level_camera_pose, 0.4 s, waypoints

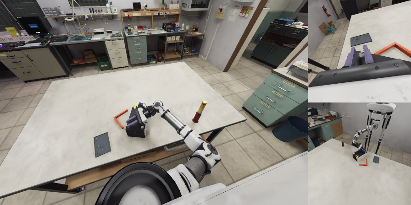R -165 590 371, -87 34 -35, -37 0 93, 23. Base. Head -17 47. Camera 721, 0 73 69, 100 0 0
R459648343413534465463500593023 B500500500 E500500

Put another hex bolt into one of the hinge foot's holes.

R449645336425556465454494589010 E501500
